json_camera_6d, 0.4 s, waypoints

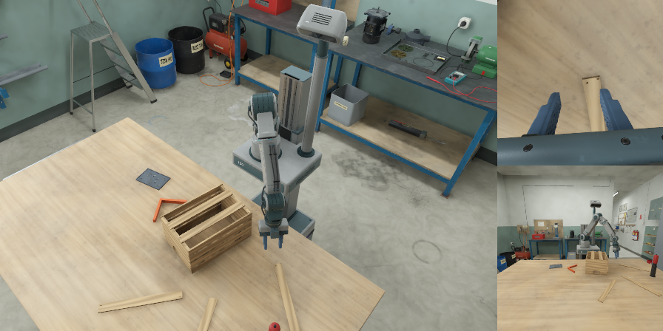R 97 322 1489, 2 85 52, 100 -6 7, 48. Base. Camera 1351, 2 -73 -68
{"arm": {"position": [0.097, 0.322, 1.489], "rotation": [-0.094, -0.521, 0.848, 0.995, -0.064, 0.071], "gripper": 0.048}, "base": [0.000, 0.000, 0.000]}

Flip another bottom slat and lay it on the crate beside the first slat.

{"arm": {"position": [0.120, 0.385, 1.509], "rotation": [-0.163, -0.471, 0.867, 0.986, -0.098, 0.132], "gripper": 0.045}, "base": [0.000, 0.000, 0.000]}
